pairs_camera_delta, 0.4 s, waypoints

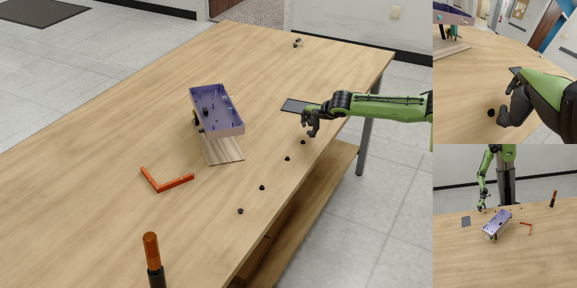R 318 -46 1596, -19 76 62, -22 -65 73, 15, tips 17 25 106, 18 67 108, 6 43 74, -10 40 66. Base. Camera 937, -4 -81 -58

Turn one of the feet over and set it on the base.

position x=+4 y=+11 z=-7 rotation rx=-1.5 ry=+4.5 rz=-11.2 grip=-9 thumb thumb_x=+1 thumb_y=+5 thumb_z=-1 index index_x=+0 index_y=-4 index_z=-2 middle middle_x=+0 middle_y=+0 middle_z=-1 ring ring_x=+0 ring_y=+0 ring_z=-1
